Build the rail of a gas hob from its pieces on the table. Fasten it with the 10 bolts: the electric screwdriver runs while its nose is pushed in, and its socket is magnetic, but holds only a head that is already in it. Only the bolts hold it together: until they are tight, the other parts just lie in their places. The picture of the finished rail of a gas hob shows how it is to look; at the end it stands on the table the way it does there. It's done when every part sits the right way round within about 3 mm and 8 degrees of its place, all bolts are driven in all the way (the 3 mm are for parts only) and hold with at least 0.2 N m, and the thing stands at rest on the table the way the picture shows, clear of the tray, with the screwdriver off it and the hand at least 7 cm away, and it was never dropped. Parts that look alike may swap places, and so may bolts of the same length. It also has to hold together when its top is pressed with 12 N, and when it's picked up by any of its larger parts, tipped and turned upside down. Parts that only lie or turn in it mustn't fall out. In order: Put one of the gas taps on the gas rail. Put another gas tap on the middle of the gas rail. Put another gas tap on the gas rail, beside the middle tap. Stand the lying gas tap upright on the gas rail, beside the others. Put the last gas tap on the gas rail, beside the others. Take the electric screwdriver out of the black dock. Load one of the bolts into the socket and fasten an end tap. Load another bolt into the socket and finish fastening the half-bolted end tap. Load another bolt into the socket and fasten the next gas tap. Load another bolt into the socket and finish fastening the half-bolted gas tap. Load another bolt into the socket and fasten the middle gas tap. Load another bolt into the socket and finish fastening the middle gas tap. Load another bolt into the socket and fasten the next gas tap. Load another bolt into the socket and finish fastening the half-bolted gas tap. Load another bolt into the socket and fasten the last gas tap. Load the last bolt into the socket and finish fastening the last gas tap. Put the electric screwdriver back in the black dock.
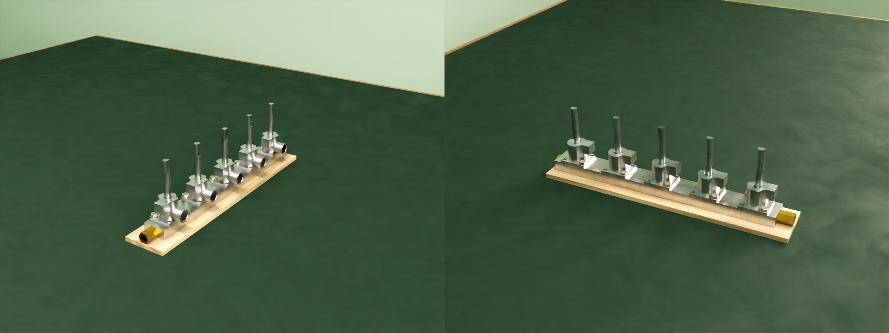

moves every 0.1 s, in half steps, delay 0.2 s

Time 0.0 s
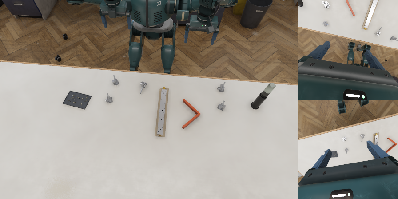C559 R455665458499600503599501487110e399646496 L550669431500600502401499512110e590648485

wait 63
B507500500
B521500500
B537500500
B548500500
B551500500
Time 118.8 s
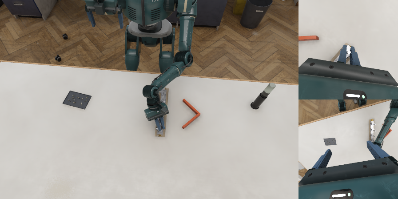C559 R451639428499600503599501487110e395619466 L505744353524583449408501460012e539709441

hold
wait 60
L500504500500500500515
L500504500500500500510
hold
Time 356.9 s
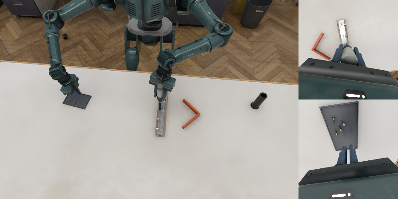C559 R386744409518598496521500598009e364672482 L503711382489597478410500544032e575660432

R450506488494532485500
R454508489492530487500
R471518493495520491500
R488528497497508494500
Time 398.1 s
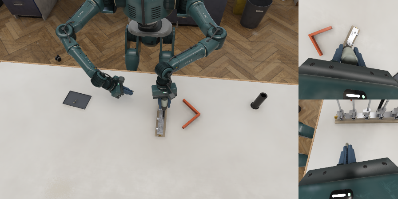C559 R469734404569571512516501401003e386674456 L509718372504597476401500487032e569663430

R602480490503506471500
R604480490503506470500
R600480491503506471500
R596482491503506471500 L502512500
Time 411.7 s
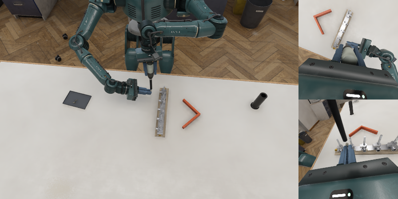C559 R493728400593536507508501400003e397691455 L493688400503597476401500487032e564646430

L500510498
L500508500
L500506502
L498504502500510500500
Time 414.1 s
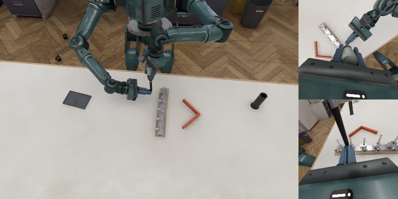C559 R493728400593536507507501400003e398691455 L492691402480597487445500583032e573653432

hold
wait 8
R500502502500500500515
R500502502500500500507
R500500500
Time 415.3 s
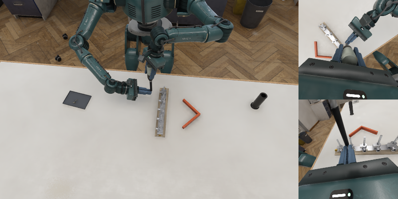C559 R493728400593536507508501400003e398691455 L492691402480597487445500583032e573653432

hold
R490500499500500502500 L502494496500498500500
R470506499 L504486485500492500500
R446512500499500510500 L510486467500484500500
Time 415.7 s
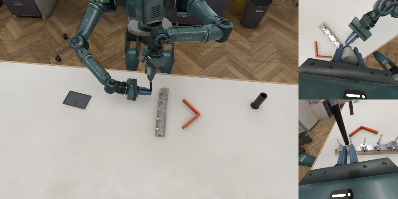C559 R493728400593536507508501400009e398691456 L492691402480597486444500583032e573653432

R422516503499502522500 L518500444500474500500
R406516505499504530500 L524512427500466500500e490498497
R398520506500504534500 L523516423500464500500
R398520506498504534500 L523514423498464500500
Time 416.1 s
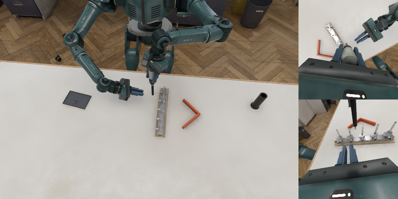C559 R476731401587549506506501400009e388686459 L495691390483597483430500571032e572653431

R396518506498504534500e458448519 L525516421498462500500
R396518506500504536500 L524524427500464500500
R398516506500502536500 L519538439500472500500
R398514508500502536500 L513550456498480500500
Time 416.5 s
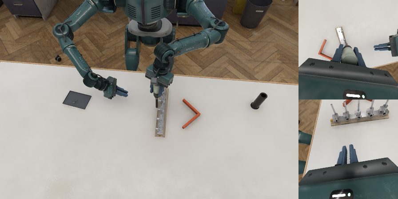C559 R457735402573568503503501400009e380678463 L499694374487597479415500552032e568653430

R396514506500504536500 L506556479
R398516506500504534500 L500552496e500520500
R398516508502504534500e484472516 L500546502
R394514506502504536500 L500530502e502512500
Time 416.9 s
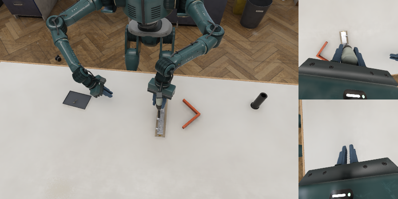C559 R432739403550587500499501400009e372669468 L502707367490597478409500541032e564659429

R394512504500504536500e489470511 L500512502
R392518508502504536500
R394510504500504536500
R394514510502504536500
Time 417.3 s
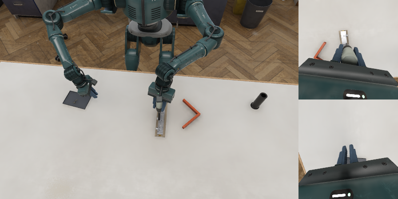C559 R411742404528596500496501400009e370665471 L502711367490597478409500541032e565661429

R396510508502504536500
R396510508504504534500
R400510505504504534500
R420516503501502528500
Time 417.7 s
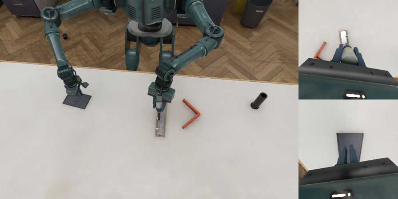C559 R389745406502600501493501400009e368662473 L502711367490597478409500541032e565660429

R456526503500500516500e505502491
R482526504501500506500
R496514500
hold
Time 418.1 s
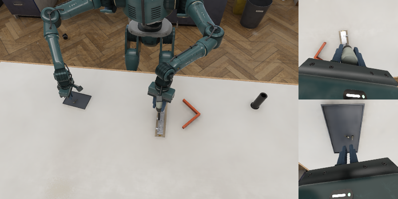C559 R375749406485599502491501400009e368662473 L502711367490597478409500541032e565660429

hold
hold
hold
hold
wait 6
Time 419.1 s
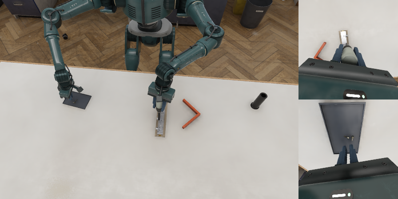C559 R374750406485599502491501400009e369662472 L502711367490597478409500541032e565660429

hold
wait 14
L500500500
L500504500
L500508500
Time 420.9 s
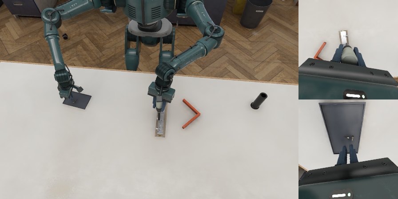C559 R374750406485599502491501400009e369662472 L502711367490597478409500541032e565660429

L500510500
L500512502
L500510502
L502508502
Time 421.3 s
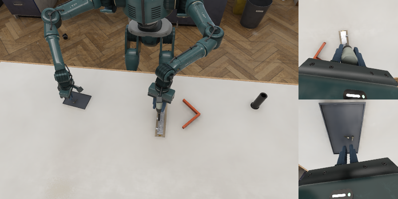C559 R374750406485599502491501400009e369662472 L502713367490597478409500541032e565661429

L502506500
L500506498
L502502500
hold
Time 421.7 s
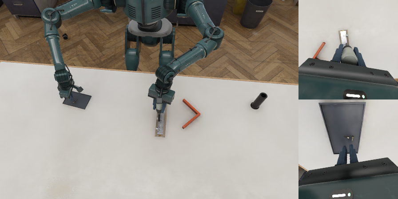C559 R374750406485599502491501400009e369662472 L502715367490597478409500541032e565662429

L502502504
hold
L498502502
hold
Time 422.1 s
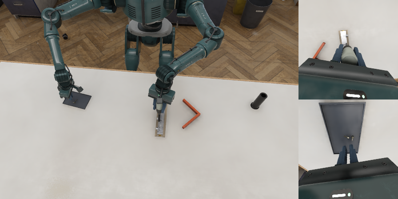C559 R374750406485599502491501400009e369662472 L502715367489597477409500542032e566662429

L498498498
hold
L500500500
L500504500
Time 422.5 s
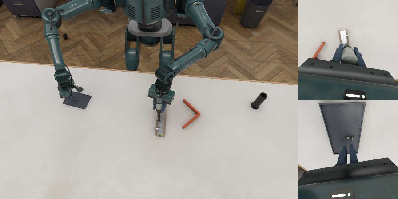C559 R374750406485599502491501400009e369662472 L502716367490597478409500541032e565662429

hold
hold
L500498500
hold
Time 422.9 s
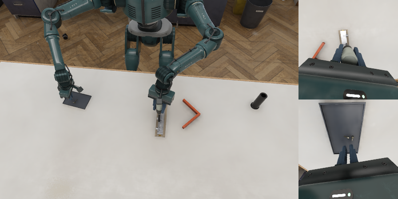C559 R374750406485599502491501400009e369662472 L502717367490597478409500541032e565663429

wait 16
R500500500500502502500
R502500500500508502500
R504500502500516500500
R502500504500524498500
R502498502500530500500
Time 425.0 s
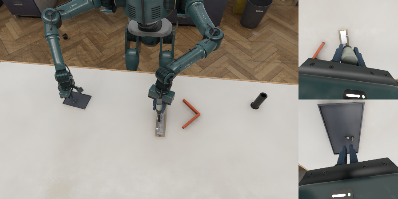C559 R375750406485599503485501401009e369662472 L502717367490597478409500541032e565663429

R504498502500534500500
R504500502500536500500
R504500502500536500500
R504500502500536500500
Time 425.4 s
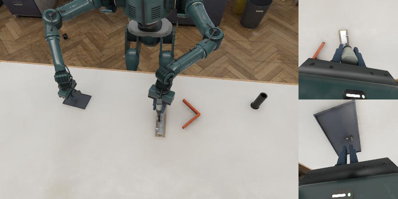C559 R375750407486599507464501407009e370663471 L502717367490597478409500541032e565663429

R504500502498534500500
R504500502500534500500
R504500502500536500500
R504500502500536500500
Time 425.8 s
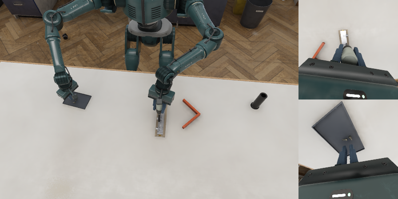C559 R376750407488599510441501420009e371663469 L502717367490597478409500541032e565663429

R504500502500534500500
R504500502500534500500
R506500501500536500500
R504500502500536500500
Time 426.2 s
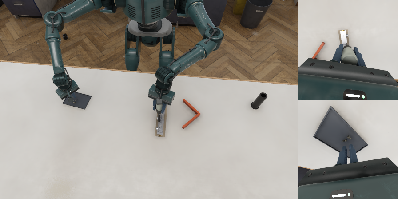C559 R376750407492599513419501441009e372664468 L502717367490597478409500541032e565663429

R504500502498536500500
R504500502500534500500
R504500502500534500500
R506500501500534500500e504496496
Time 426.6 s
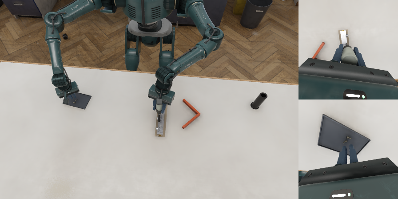C559 R377750407495599514407501462009e372665468 L502717367490597478409500541032e565663429

R504500502500534500500 Le500504500
R504500500500536500500
R506500499500536500500
R506498499500534500500
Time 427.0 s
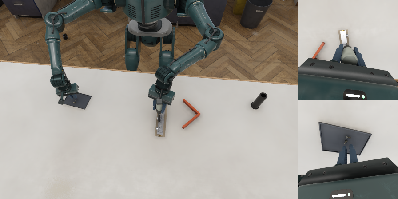C559 R378750408499599516401501488009e373665467 L502717367490597478409500541032e565663429

R506500501500536500500
R504500502498536500500
R504500500498534500500
R506498499500534500500
